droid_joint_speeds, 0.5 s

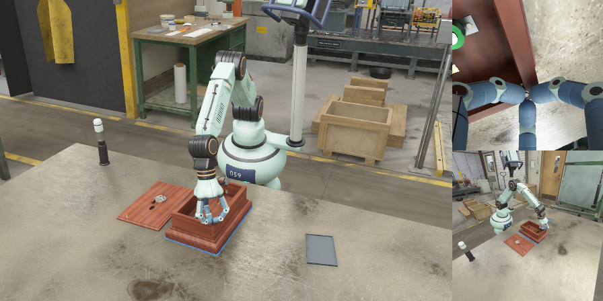R joints -6 30 88 18 37 -51, 587 114 101, 24 23 -94, 69 64 33, 7, tips 0 -11 133, 10 5 133, -10 6 133. Torso joints 180. Base. Camera 1558 566 907, -82 -34 -45, -39 92 2

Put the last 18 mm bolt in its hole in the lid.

[0.00, 0.00, 0.01, 0.01, -0.01, -0.01, 0.95, 0.000, 0.000, 0.000, 0.000, 0.000, 0.000, 0.000, 0.000, 0.000, 0.000, 0.000, 0.000, 0.000]
